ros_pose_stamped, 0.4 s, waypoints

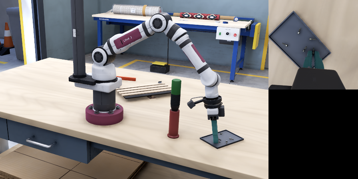R -1 -505 16, 3 -17 -99, -98 -19 0, 6. Camera -1171 -719 600, 85 42 -32, 44 -90 2
pose: {position: {x: -0.0011, y: -0.5046, z: 0.0163}, orientation: {x: 0.768, y: -0.635, z: 0.066, w: 0.055}}
gripper: {position: 0.0062}

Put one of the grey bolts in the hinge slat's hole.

pose: {position: {x: 0.0021, y: -0.5043, z: 0.0296}, orientation: {x: 0.767, y: -0.635, z: 0.070, w: 0.053}}
gripper: {position: 0.0003}
